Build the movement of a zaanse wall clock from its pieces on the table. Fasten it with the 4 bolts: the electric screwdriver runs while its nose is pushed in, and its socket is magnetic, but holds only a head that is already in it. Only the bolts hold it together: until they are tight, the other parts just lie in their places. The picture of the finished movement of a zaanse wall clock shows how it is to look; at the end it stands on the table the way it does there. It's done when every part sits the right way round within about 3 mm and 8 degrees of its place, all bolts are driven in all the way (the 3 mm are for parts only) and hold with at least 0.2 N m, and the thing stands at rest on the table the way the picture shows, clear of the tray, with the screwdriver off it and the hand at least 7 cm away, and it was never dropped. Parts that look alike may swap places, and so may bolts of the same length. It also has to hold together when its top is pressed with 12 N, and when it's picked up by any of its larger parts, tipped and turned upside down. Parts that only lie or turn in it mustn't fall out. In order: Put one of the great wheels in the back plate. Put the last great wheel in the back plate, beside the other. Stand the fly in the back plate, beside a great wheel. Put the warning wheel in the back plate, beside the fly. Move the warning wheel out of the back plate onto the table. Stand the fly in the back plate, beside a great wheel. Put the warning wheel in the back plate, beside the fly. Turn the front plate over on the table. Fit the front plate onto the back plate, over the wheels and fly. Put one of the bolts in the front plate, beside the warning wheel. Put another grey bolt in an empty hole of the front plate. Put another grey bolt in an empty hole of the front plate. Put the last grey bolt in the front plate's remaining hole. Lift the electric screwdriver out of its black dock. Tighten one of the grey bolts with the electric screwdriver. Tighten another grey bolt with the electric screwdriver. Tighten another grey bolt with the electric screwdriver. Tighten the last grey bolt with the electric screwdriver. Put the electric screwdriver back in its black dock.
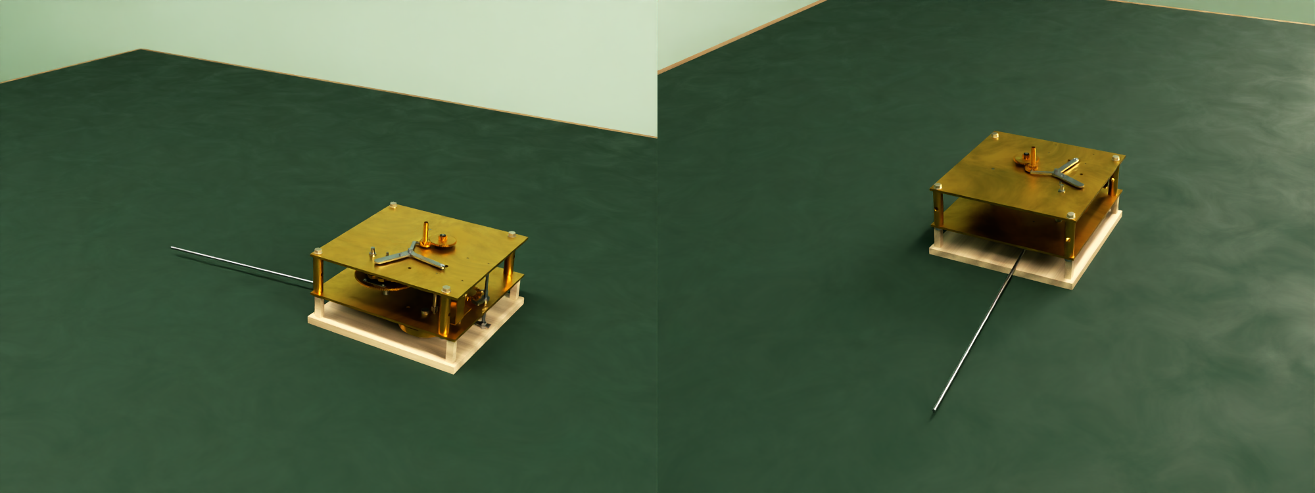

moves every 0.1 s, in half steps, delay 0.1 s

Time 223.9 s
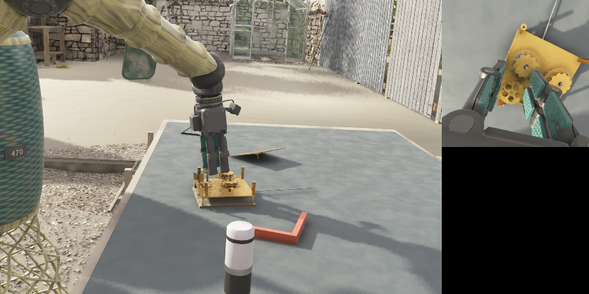C515 R500586539514599504531500405038e431487443

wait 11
R499498503501500502500
R499498503499502503500
R499498503
hold
hold
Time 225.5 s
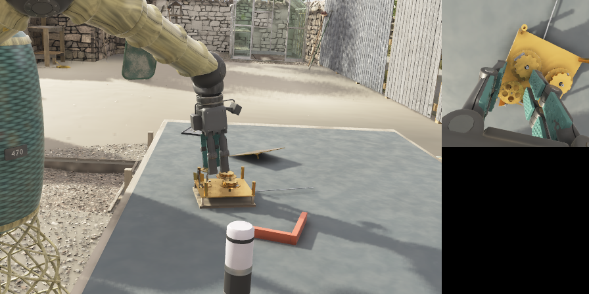C515 R500586540512599504530500405038e431487443

hold
hold
R500500500
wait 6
R500502500
R500504500501498497500
hold
hold
hold
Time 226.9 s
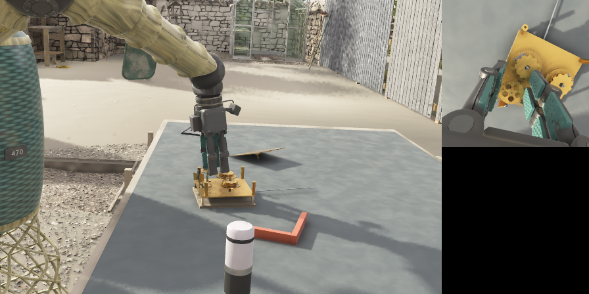C515 R500587540514599504531500405038e431487443

hold
hold
hold
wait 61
R497500499501500497500
R497500499503500491500
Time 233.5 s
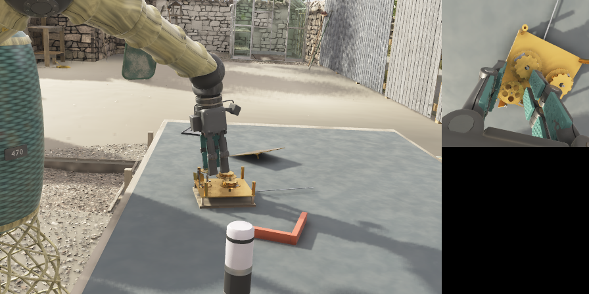C515 R500587540514599504531500405038e431487443

R497500499503500491500
R497500499
hold
hold
hold
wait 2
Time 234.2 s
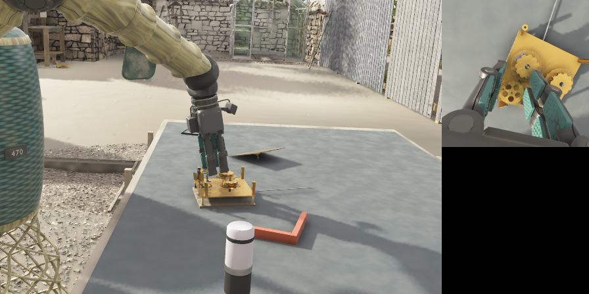C515 R500587540519598506531500405038e430486442

hold
hold
hold
hold
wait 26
R500502500502500499500
